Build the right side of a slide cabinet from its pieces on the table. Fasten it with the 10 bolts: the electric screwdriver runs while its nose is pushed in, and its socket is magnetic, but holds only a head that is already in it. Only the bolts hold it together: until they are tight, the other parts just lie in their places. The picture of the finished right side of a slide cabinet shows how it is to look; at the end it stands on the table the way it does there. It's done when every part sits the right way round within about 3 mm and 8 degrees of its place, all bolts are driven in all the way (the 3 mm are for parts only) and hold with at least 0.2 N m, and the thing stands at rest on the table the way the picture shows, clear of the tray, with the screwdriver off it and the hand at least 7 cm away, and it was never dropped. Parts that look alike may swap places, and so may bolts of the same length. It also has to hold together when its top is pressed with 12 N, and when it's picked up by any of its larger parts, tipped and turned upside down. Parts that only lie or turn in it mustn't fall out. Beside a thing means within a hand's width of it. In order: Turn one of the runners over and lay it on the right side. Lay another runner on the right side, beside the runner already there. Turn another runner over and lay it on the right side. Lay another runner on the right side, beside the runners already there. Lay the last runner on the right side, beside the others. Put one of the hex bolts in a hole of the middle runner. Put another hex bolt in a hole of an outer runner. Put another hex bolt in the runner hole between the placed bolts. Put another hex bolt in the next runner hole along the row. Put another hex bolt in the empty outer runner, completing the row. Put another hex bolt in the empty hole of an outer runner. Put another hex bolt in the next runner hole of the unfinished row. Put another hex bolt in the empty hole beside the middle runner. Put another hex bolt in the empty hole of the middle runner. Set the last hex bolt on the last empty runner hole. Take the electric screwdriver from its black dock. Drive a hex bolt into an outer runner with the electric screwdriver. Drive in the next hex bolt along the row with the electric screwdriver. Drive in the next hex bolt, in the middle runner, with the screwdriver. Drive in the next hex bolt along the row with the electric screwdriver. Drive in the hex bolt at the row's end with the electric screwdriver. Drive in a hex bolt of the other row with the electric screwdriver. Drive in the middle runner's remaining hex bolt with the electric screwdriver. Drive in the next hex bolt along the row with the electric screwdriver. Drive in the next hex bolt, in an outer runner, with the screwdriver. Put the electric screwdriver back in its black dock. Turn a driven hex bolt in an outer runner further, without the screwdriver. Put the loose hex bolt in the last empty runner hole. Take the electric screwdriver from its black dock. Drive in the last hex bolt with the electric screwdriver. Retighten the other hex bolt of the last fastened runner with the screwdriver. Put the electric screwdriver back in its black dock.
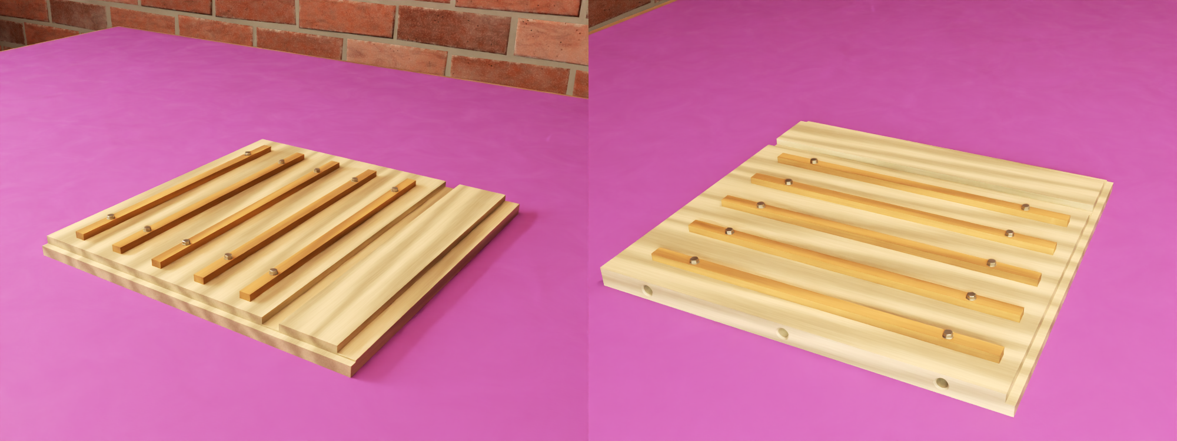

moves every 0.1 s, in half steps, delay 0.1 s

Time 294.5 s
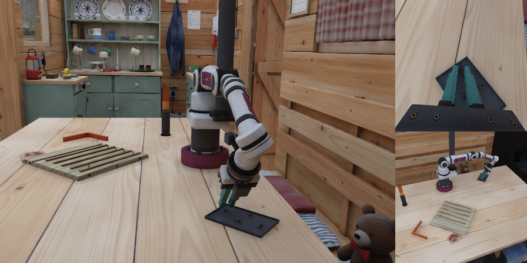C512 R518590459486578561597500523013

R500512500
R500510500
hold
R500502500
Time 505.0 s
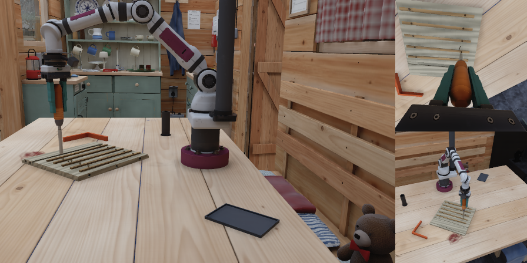C512 R389549542502600500444501417030

R506506495
R506506495
R504506498
R502506499
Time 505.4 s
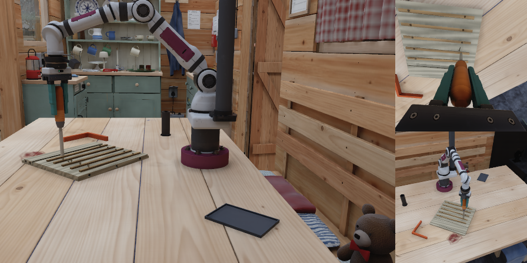C512 R390551541502600500444501417030

R500504500
R500504500
R500502500
R500502500
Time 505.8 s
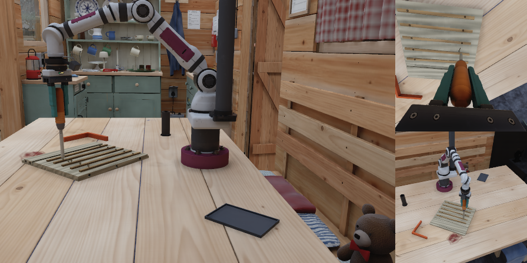C512 R390552541502600500444501417030

R500502500
R500502500
R500502500
R502504499
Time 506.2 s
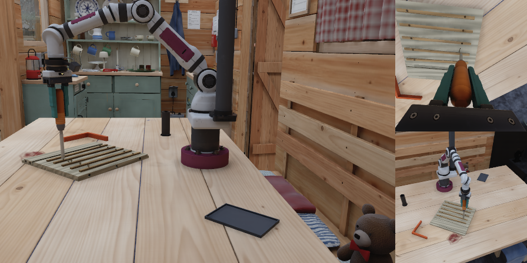C512 R390553541502600500444501417030

R502506499
R500506500
R500506500
hold
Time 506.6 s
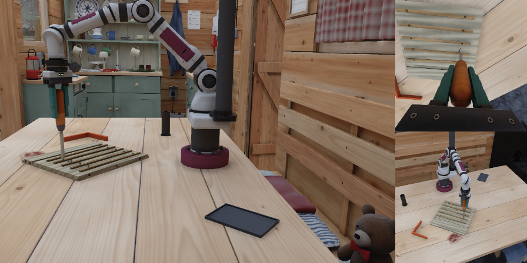C512 R390553541502600500444501417030

R500502500
R500500500
R500498500
hold
